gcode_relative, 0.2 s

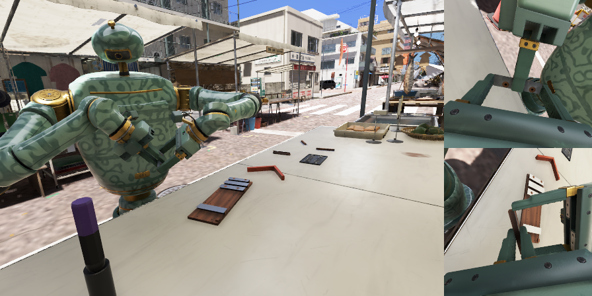R 404 -2 173, 0 65 -76, 50 66 56, 10. L 411 10 178, -50 -65 -57, -86 39 33, 86. Base. Camera 1066 -204 374, -81 53 -25, 56 83 -5

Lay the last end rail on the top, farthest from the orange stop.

T1 G91 G1 X-0.1 Y0.5 Z-0.3 A0.0 B0.0 C0.0 S30.1
T2 G91 G1 X0.0 Y0.0 Z0.0 A0.0 B0.0 C0.0 S76.2
